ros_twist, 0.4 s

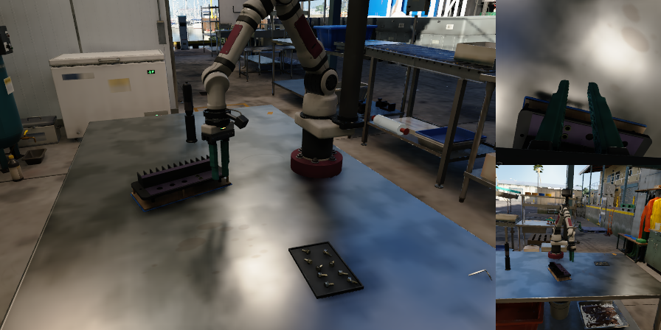R 354 131 90, 2 6 -100, 87 49 4, 24. Camera 518 965 480, -25 -88 -40, -96 29 -2

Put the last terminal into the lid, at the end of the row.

twist: {linear: {x: -0.157, y: 0.164, z: -0.012}, angular: {x: 0.08, y: 0.02, z: 0.20}}
gripper: {position: 0.024}
